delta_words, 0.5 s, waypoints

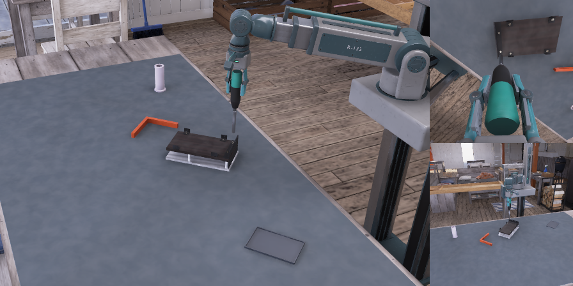R 87 842 1661, -2 100 -2, -94 -2 33, 34. Base. Camera 1097, 1 54 84, 100 -2 0

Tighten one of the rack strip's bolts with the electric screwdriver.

R left 3 down 28 near 6 tipaway 1 tipright 1 close 34 B500500500
